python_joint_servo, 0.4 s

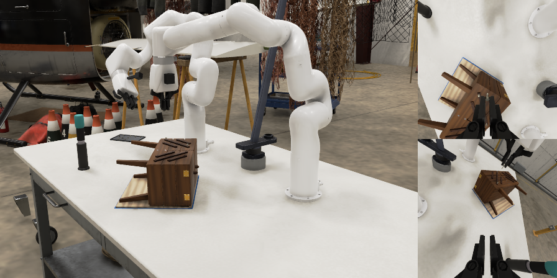R joints -9 -14 -43 136 30 94 8, 316 -433 237, 12 82 -56, 87 19 46, 8. L joints 75 12 -14 93 3 74 145, 314 -148 280, 0 -1 -100, -100 8 0, 6. Camera 1190 1366 635, -56 -78 -27, -81 58 -2
right.servo_j([-0.150, -0.239, -0.754, 2.379, 0.530, 1.635, 0.135])
right.gripper.move(0.008)
left.servo_j([1.301, 0.215, -0.249, 1.632, 0.057, 1.296, 2.536])
left.gripper.move(0.006)

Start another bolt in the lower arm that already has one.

right.servo_j([-0.142, -0.117, -0.854, 2.230, 0.451, 1.569, -0.424])
right.gripper.move(0.009)
left.servo_j([1.286, 0.035, -0.268, 1.978, 0.007, 1.130, 2.708])
left.gripper.move(0.000)
